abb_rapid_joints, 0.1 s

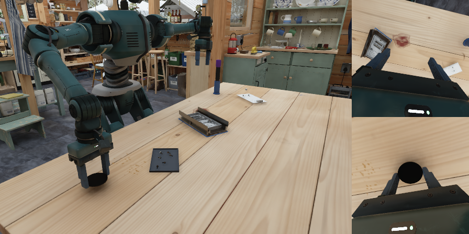R joints 86 69 -119 65 -76 59 -7, 432 -566 36, 0 0 -100, 0 -100 0, 62. L joints 104 74 -95 132 -80 88 -124, 334 259 250, 2 -10 -99, 3 99 -10, 101. Torso joints 397. Base. Camera 933 -906 436, -52 78 -36, 83 55 0
T_ROB_R: MoveAbsJ [85.8,69.1,-119.5,65.1,-76.0,59.1,-7.3], vmax, fine, tool0;
T_ROB_R: g_MoveTo 62.5;
T_ROB_L: MoveAbsJ [104.1,74.0,-95.4,131.5,-79.7,88.2,-124.2], vmax, fine, tool0;
T_ROB_L: g_MoveTo 101.4;
Set_torso [396.8];
Set_base [0.0,0.0,0.0];

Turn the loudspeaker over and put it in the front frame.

T_ROB_R: MoveAbsJ [87.6,70.2,-117.8,66.5,-75.9,63.6,-6.5], vmax, fine, tool0;
T_ROB_R: g_MoveTo 52.5;
T_ROB_L: MoveAbsJ [100.3,72.0,-94.8,132.2,-79.8,77.5,-125.5], vmax, fine, tool0;
T_ROB_L: g_MoveTo 71.2;
Set_torso [403.8];
